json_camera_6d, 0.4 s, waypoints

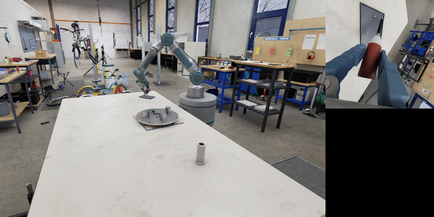R -141 -188 1831, 29 49 82, 51 -81 30, 37. Base. Camera 530, 1 -94 -33
{"arm": {"position": [-0.141, -0.188, 1.831], "rotation": [-0.812, -0.330, 0.481, 0.507, -0.806, 0.304], "gripper": 0.037}, "base": [0.000, 0.000, 0.000]}

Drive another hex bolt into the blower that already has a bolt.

{"arm": {"position": [-0.142, -0.191, 1.830], "rotation": [-0.812, -0.331, 0.480, 0.508, -0.806, 0.304], "gripper": 0.027}, "base": [0.000, 0.000, 0.000]}
